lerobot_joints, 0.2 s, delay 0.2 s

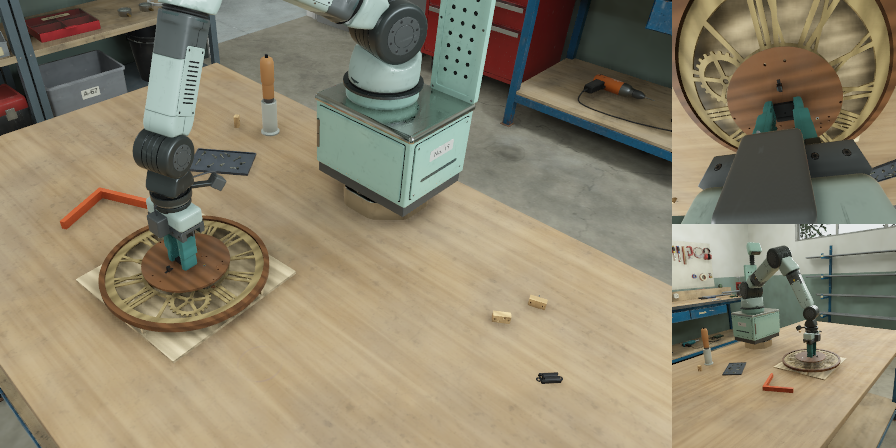R joints 17 56 15 102 -29 26 13, 480 -81 55, 0 0 -100, 7 -100 0, 28. Camera 889 698 791, -57 -54 -62, -70 71 2
{"j1.pos": 16.9, "j2.pos": 55.7, "j3.pos": 14.5, "j4.pos": 102.2, "j5.pos": -28.8, "j6.pos": 25.6, "j7.pos": 13.3, "grip.pos": 30}

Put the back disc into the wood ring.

{"j1.pos": 16.7, "j2.pos": 57.0, "j3.pos": 14.2, "j4.pos": 101.2, "j5.pos": -29.0, "j6.pos": 25.3, "j7.pos": 13.2, "grip.pos": 0}
